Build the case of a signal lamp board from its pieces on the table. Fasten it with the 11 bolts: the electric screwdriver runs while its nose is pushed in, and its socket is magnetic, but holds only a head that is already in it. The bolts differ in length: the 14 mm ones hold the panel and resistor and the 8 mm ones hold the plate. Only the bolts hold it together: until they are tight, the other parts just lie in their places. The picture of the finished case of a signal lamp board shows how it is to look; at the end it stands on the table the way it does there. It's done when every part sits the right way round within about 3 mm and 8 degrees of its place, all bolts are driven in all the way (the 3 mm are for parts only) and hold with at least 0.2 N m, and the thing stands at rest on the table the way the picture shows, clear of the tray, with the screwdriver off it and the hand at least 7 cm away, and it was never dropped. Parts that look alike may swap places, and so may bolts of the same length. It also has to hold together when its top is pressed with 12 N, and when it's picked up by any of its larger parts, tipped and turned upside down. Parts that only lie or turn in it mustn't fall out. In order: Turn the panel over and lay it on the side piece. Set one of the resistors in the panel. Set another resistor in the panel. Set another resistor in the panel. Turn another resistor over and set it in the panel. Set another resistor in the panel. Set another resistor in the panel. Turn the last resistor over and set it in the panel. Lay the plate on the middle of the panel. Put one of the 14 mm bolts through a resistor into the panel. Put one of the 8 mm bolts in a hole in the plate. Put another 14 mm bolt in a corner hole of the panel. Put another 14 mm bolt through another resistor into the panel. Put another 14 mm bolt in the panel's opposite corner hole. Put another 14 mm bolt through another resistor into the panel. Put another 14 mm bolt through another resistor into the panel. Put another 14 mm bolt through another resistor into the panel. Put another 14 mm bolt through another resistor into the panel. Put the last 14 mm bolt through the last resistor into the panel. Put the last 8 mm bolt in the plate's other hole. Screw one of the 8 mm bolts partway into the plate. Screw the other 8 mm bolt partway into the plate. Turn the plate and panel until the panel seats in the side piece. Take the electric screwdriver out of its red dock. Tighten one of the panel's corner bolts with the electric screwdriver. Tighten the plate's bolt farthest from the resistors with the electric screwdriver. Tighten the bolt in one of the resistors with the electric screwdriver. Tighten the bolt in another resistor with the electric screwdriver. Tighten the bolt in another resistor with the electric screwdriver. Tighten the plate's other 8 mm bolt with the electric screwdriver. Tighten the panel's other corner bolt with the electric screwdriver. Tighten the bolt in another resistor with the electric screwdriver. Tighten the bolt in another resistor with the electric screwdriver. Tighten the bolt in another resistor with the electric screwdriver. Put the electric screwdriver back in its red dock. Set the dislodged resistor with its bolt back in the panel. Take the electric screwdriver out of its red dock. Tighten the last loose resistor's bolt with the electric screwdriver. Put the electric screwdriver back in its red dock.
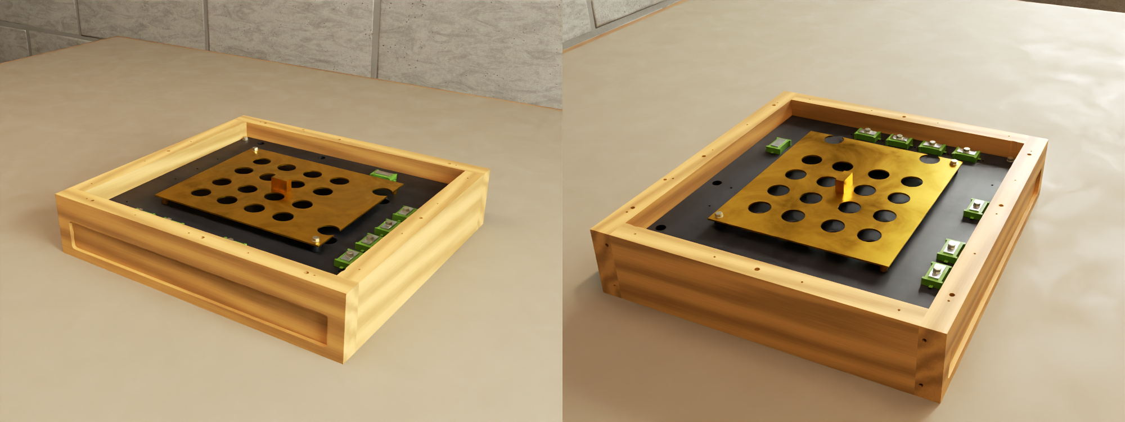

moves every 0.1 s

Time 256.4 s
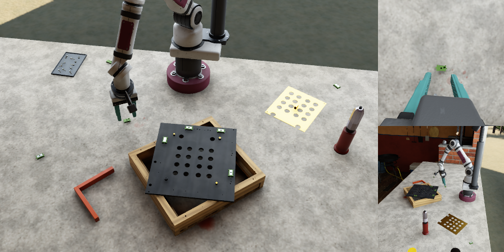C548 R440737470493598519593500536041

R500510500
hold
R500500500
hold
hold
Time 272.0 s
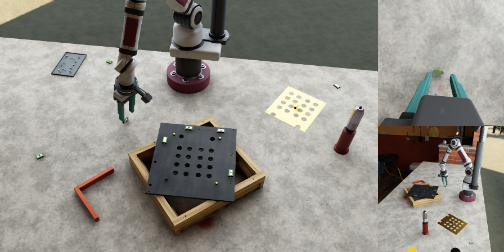C548 R440737473486598514561498579038

R501510499
R500507500
hold
hold
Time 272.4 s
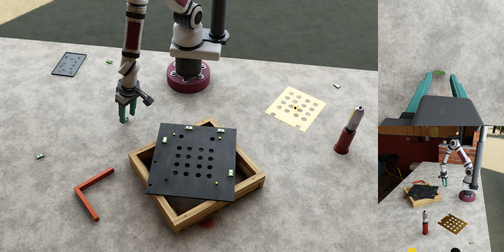C548 R440739473484598512562500578038

hold
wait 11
R500502499
R500504499
R500505498500501500500
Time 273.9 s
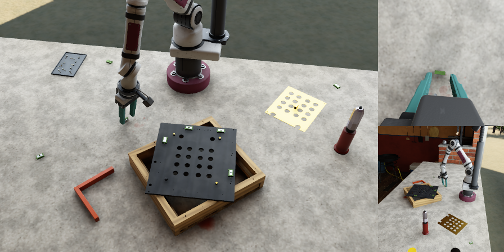C548 R440740473484598512562500578038

R500505498
R499505498
R499505499
R500505500500501500500
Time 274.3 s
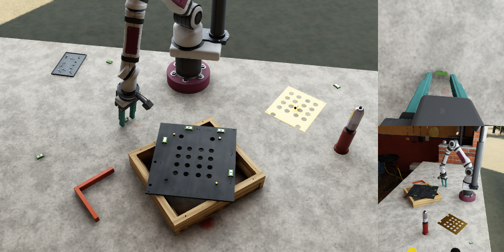C548 R440743472484598513563500578038

R500504500
R500504500
R500503500
R500503500
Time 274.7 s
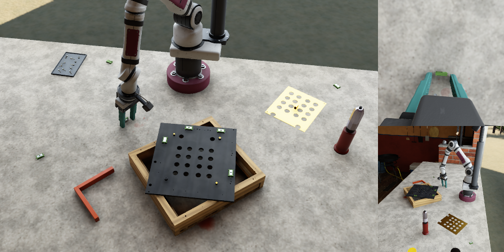C548 R440744472484598513564500577038

R500503500
R500500500
hold
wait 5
R500500500500500500462
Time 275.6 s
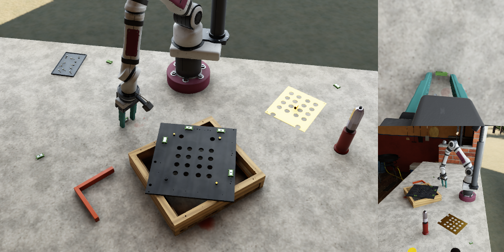C548 R440744472484598513563500577038

hold
hold
hold
hold
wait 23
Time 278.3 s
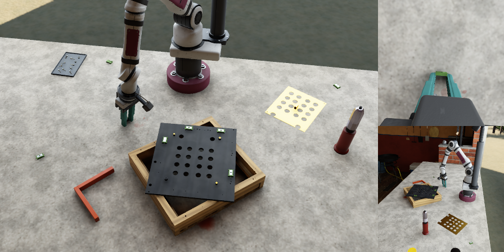C548 R440744472484598513563500577022

R499495501501499499500
R499489502503498498500
R499490504506497494500
R499496505507496489500
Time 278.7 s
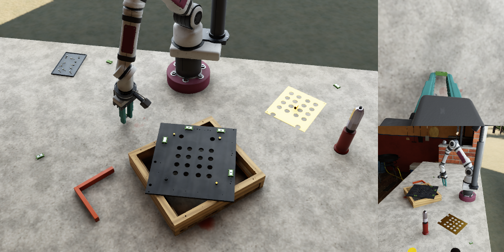C548 R439741473490598518560492579022

R500500505506497485500
R501500504504498482500
R501500503500499480500
R501500502497500478500
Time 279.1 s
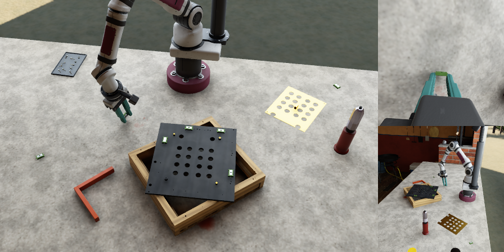C548 R440741474517596521553473580022

R502500501493501477500
R502500500488502476500
R502499499484504476500
R502498498480506476500
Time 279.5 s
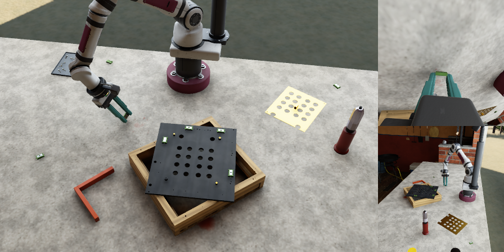C548 R440740474550586502547471583022

R502497497476508477500
R501496497473510479500
R499496496470513481500
R497495495469516483500
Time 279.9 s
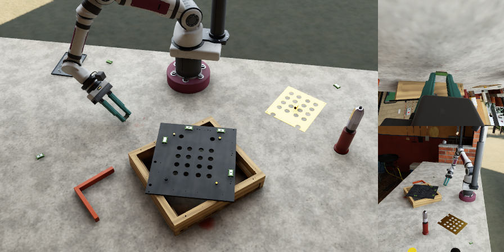C548 R440738472569564466553487584022

R497499496476513489500
R498505498486508495500
R499506499
R500503500499501499500
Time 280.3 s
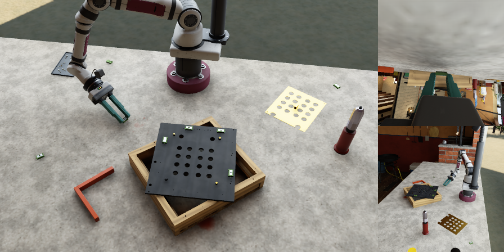C548 R439739471569545443563500577022

R501501500500500500500
hold
R500500500
hold
R500501500
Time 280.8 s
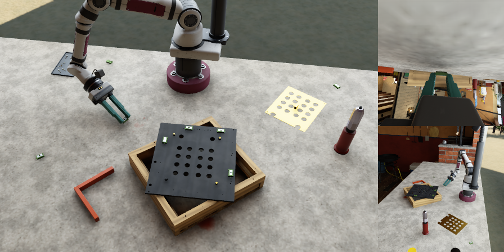C548 R439739471569545443563500577022

R501502500
R501503500
R500503500
R500503500
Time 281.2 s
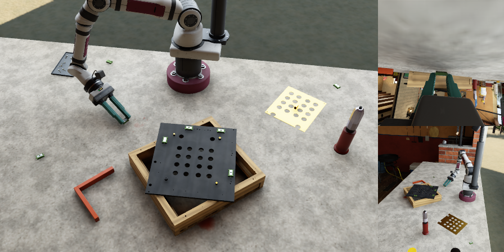C548 R439740471569545443563500577022

R500503500
R500502500
R500502500
R500503500
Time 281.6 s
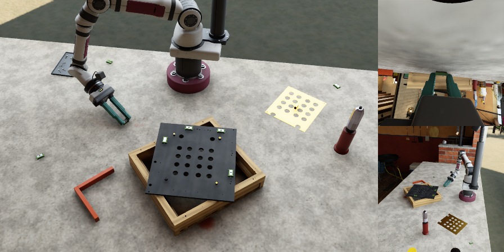C548 R439741471569545443563500577022

R500503500
R500500500
hold
hold
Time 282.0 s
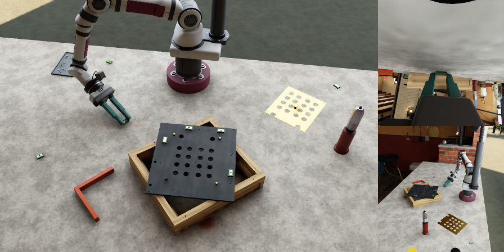C548 R439741471569545443563500577022

hold
hold
hold
R500500500500500500516
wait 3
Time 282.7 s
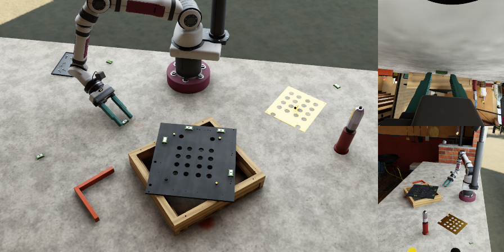C548 R439741471569545443563500577038

hold
R500497500
R500492500
R500489500
R500489500
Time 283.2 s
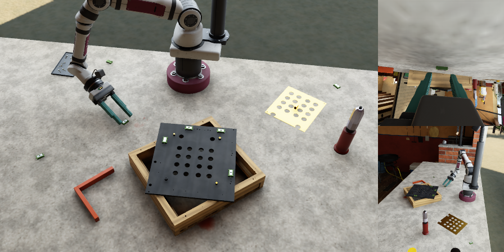C548 R439739471569545443564500577038

R500492500
R500496500
hold
hold
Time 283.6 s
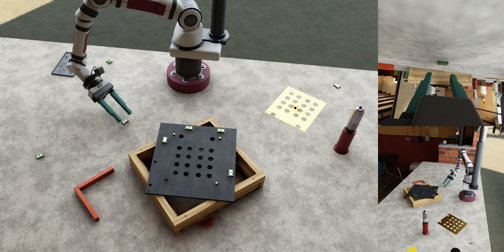C548 R439737471569545443563500577038

hold
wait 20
R500497500
R500489500500498502500
R500486501501494507503
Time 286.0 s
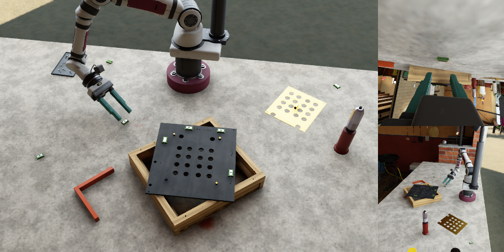C548 R439734471569547445562502579038

R501493502502486515500
R501501503503479521497
R500504503503477523500
R500504502502477522492
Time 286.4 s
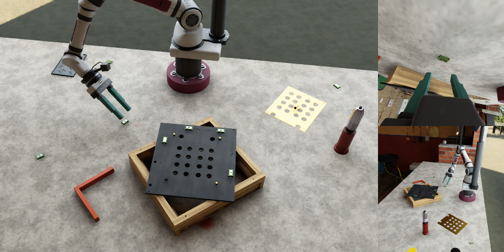C548 R440734472566566464538512591041

R500504502502477521500
R499503502502477520500
R498502502501477519500
R498502502500477519497
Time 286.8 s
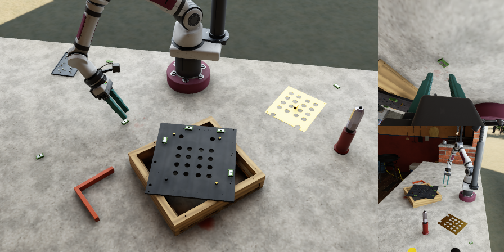C548 R439735473549586487496517598030

R498502501500477518500
R498501501500477517500
R498501500499478516500
R499501500499478515497
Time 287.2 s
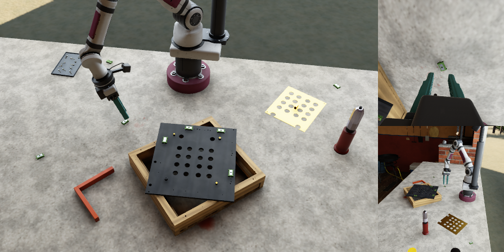C548 R439736474530595498464513592030

R499501500499478514500
R498501499498479513500
R498500498497479512500
R499501498498481511497
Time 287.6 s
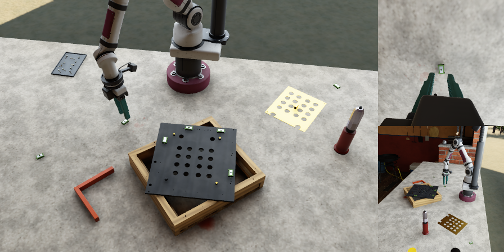C548 R438736473509600501432505573024

R500505499498484509507
R500509499498489506500
R500511499
R500510500
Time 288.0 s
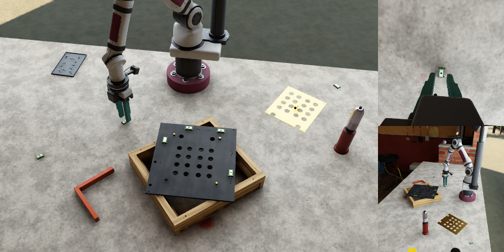C548 R438740473501600500423501564024

R500505500500500500500
hold
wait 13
R500501500
R500502500
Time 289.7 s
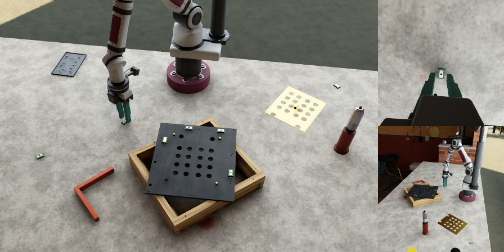C548 R438741473501600500423501564024

R499504499500499500503
R499505499
R499505499
R499504499500500500495
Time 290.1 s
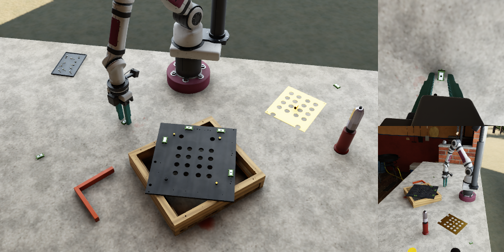C548 R438743473501600500422501563027

R500503499
R500503500
R500503500499500500505
R500503500
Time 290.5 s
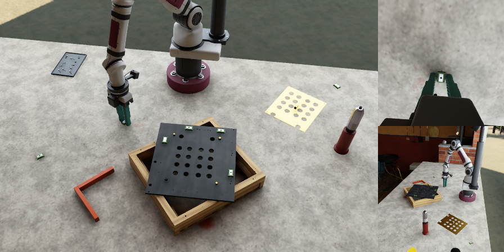C548 R438744473501600500422501563022

R500500500500500500500
hold
hold
hold
hold
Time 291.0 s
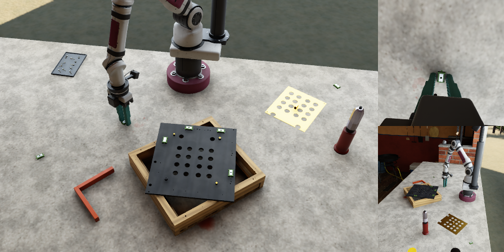C548 R438744473501600500422501563022

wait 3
R500499500
R500499501500500500478
R500499501
hold
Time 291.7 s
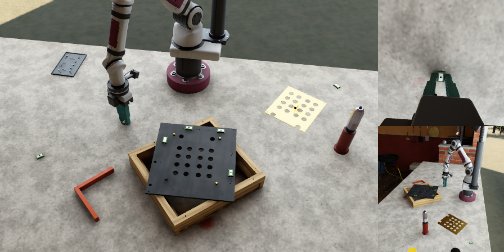C548 R438744473501600500422501563015

hold
hold
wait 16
R500497500
R500492500
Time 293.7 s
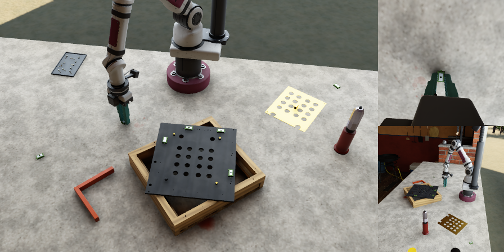C548 R438743473501600500422501563015

R500484499
R501474499
R502469498
R503469495501498500500
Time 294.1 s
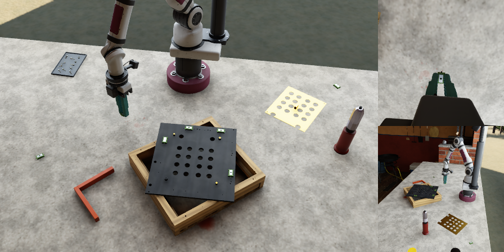C548 R438732472501600500422501563012

R505473488501496499500
R510479481502495498500
R515485473502493498500
R521491466502491498500
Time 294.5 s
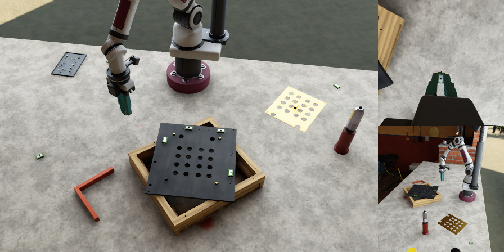C548 R443723463502600503417500555012

R525494462502490498500
R527496461502490499500
R527496461502491499500
R529495462501491499500
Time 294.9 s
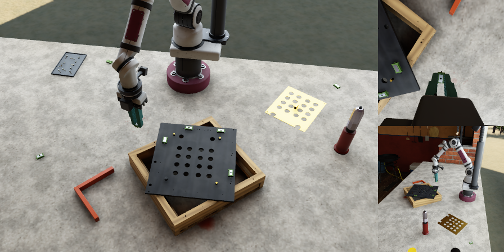C548 R455721447502600508410499543012

R531495462501491499500
R534496462501491499500
R536497463500492499500
R537497464500493499500
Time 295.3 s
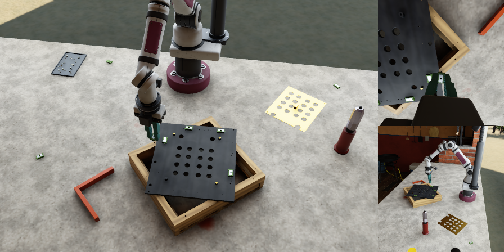C548 R470719432501599510405498531012

R538497464500493500500
R541498464499493500500
R544498465498493500500
R545498466498494500500
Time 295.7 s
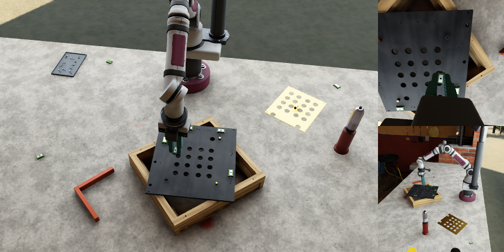C548 R485718419499599511403497523012

R546498468498494499500
R548498470497495499500
R549497471496495499500
R550496473496496499500
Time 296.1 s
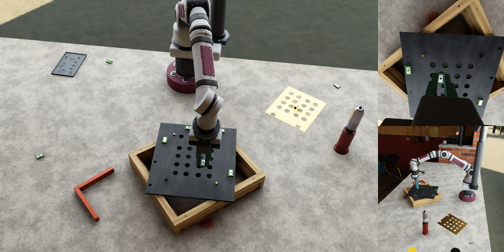C548 R505717407498600508401497515012

R549497475495496498500
R546500478495496498500
R536506484496497498500
R520514492
